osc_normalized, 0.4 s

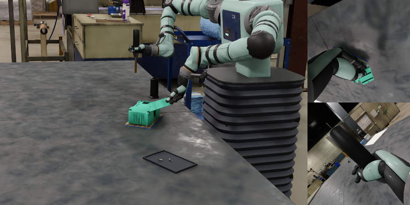R 494 -251 226, 70 71 3, 72 -70 -3, 0, tips 12 50 96, 18 37 102, 3 26 98. L 452 260 112, 82 33 -48, 22 58 78, 0, tips 14 -33 104, 21 -42 106, 6 -43 105. Base. Camera 914 1816 566, -24 -93 -27, -97 24 3

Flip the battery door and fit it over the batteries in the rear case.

[0.000, 0.000, 0.000, 0.000, 0.000, 0.000, 1.00, 0.000, 0.000, 0.000, 0.000, 0.000, 0.000, 0.000, 0.000, 0.000, -0.025, -0.159, 0.037, -0.593, 0.215, 0.183, 1.00, 0.000, 0.000, 0.000, 0.000, 0.000, 0.000, 0.000, 0.000, 0.000, 0.000, 0.000, 0.000]
